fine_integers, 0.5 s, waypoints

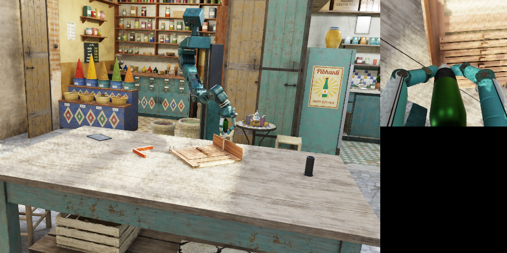R -75 550 140, 3 1 -100, 96 -27 2, 24, tips 0 -19 151, 18 11 151, -18 10 151. Base. Camera 468 2332 605, -18 -96 -23, -98 17 5
-7474,54964,13995,24983,18962,447,2397,0,-1911,15087,1847,1067,15081,-1767,1020,15065,0,0,0

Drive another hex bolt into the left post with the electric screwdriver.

-7525,54885,13831,24992,18965,464,930,100,291,13879,-2052,-33,12483,2032,-179,12462,0,-1,0
